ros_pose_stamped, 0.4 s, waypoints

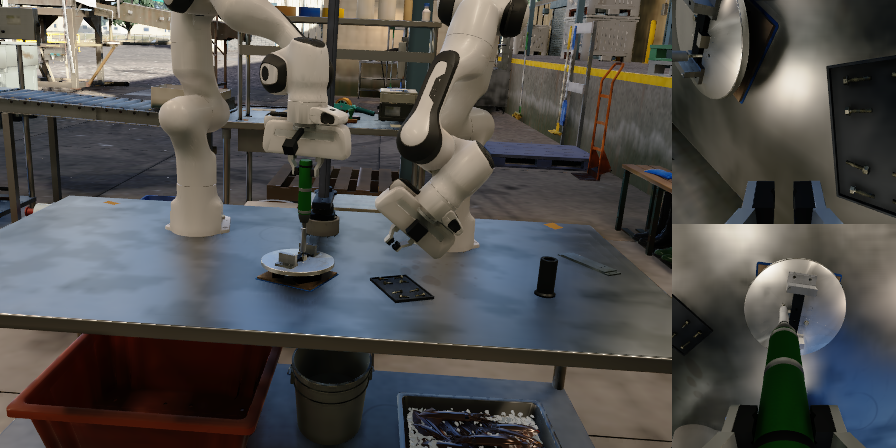R 419 -9 1025, -1 0 -100, -26 -97 1, 30. L 443 199 875, -2 -65 -76, -18 75 -64, 11. Camera 1883 150 1309, -96 -6 -27, -7 100 4
right_pose: {position: {x: 0.4192, y: -0.0094, z: 1.0250}, orientation: {x: 0.991, y: -0.132, z: -0.004, w: 0.003}}
right_gripper: {position: 0.0298}
left_pose: {position: {x: 0.4431, y: 0.1992, z: 0.8750}, orientation: {x: 0.084, y: -0.934, z: 0.346, w: 0.039}}
left_gripper: {position: 0.0107}

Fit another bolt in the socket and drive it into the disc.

right_pose: {position: {x: 0.4191, y: -0.0093, z: 1.0261}, orientation: {x: 0.991, y: -0.132, z: -0.004, w: 0.003}}
right_gripper: {position: 0.0002}
left_pose: {position: {x: 0.4491, y: 0.2166, z: 0.8570}, orientation: {x: -0.176, y: -0.964, z: 0.198, w: -0.027}}
